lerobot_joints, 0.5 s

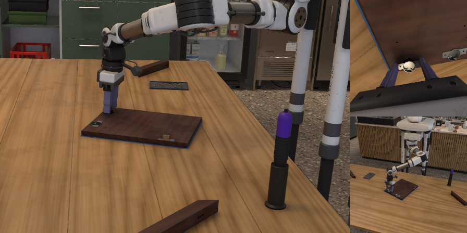R joints -37 96 109 101 89 68 -43, 745 -99 38, 5 -3 -100, 34 94 -1, 56. Torso joints 633. Base. Camera 808 1668 591, -14 -94 -31, -99 14 5
{"j1.pos": -37.4, "j2.pos": 96.2, "j3.pos": 109.1, "j4.pos": 101.0, "j5.pos": 89.2, "j6.pos": 67.5, "j7.pos": -43.0, "grip.pos": 51, "t1.pos": 633.5, "forward.pos": 0.0, "left.pos": 0.0, "turn_left.pos": 0.0}

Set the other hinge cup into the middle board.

{"j1.pos": -37.6, "j2.pos": 96.2, "j3.pos": 109.3, "j4.pos": 101.3, "j5.pos": 89.4, "j6.pos": 67.3, "j7.pos": -43.0, "grip.pos": 42, "t1.pos": 633.5, "forward.pos": 0.0, "left.pos": 0.0, "turn_left.pos": 0.0}
